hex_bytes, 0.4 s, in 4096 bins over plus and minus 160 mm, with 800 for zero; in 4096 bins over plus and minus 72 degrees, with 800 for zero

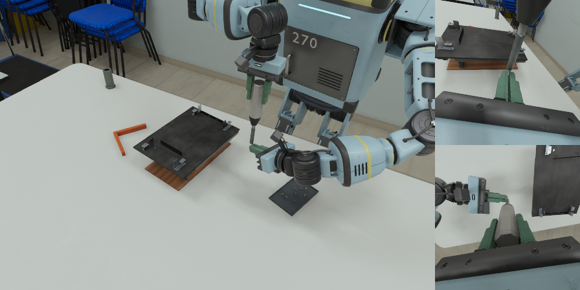R 122 480 734, 0 100 0, -88 0 48, 34. L 132 662 723, -55 38 75, 81 0 59, 2. Base. Camera 826, 2 67 74, 100 -3 0

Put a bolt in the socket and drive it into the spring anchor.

800800800800800800FDA8087FE819800800800FF9800800800
